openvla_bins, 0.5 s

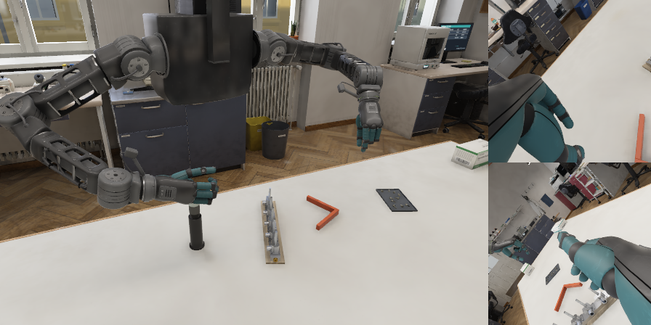R -109 37 829, 48 -23 85, 85 36 -38, 0, tips 64 95 80, 23 80 105, 5 84 111, -13 78 106. L 378 -55 1003, -1 89 46, 3 -46 89, 15, tips 15 -26 124, 15 -68 125, 6 -43 74, -10 -41 66. Base. Camera 685, 1 -89 -46

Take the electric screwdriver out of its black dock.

118 107 128 146 131 98 0 128 128 128 128 128 128 128 128 128 128 128 128 128 128 128 128 128 128 39 128 128 128 128 128 128 128 128 128 128 128 128 128 128 128
